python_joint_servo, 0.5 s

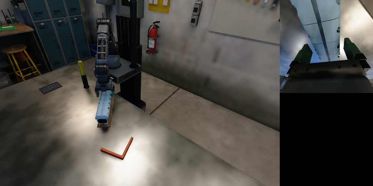R joints -45 35 93 0 52 0, 413 348 864, 1 -1 -100, -70 71 -1, 94. Torso joints 430. Base. Camera 835 1017 1476, -60 -51 -62, -66 75 2
arm.servo_j([-0.779, 0.604, 1.630, -0.007, 0.910, 0.006])
arm.gripper.move(0.094)
torso.move(0.430)
base.move(0.000, 0.000, 0.000)

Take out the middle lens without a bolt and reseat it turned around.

arm.servo_j([-0.777, 0.611, 1.644, -0.002, 0.882, 0.000])
arm.gripper.move(0.060)
